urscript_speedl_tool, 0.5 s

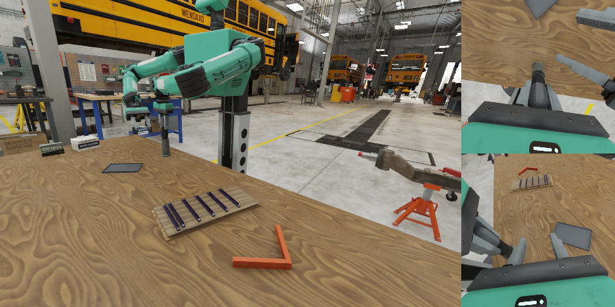R -427 230 1013, 51 57 -64, -79 0 -62, 51. L -337 234 1062, 0 100 0, -77 0 64, 30. Base. Camera 1155, 1 33 94, 100 -4 0

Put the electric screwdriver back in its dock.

speedl(in_tool([0.000, 0.000, 0.000, 0.00, 0.00, 0.00]), a=5) # right
rq_move(138) # right
speedl(in_tool([0.000, -0.001, 0.003, 0.00, 0.01, 0.00]), a=5) # left
rq_move(111) # left
set_base([0.000, 0.000, 0.000])
